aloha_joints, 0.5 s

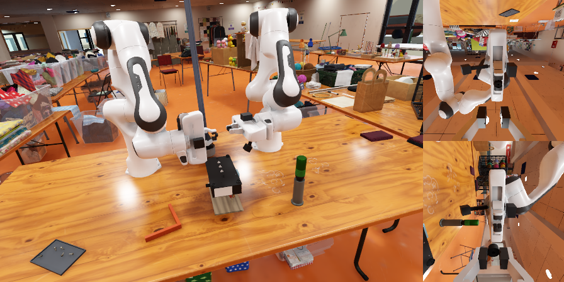R joints -23 -6 42 154 108 84 -59, 410 -45 293, 0 100 0, 0 0 100, 15. L joints 17 -7 6 154 109 78 -149, 400 29 302, 0 -100 -1, 100 0 0, 18. Camera 1190 -217 651, -88 19 -43, 24 97 -7
[0.298, -0.119, 0.099, 2.691, 1.910, 1.368, -2.608, 0.23, -0.396, -0.111, 0.730, 2.685, 1.889, 1.466, -1.033, 0.19]

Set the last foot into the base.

[0.298, -0.118, 0.101, 2.691, 1.910, 1.367, -2.605, 0.23, -0.365, -0.155, 0.746, 2.702, 1.942, 1.466, -1.016, 0.15]
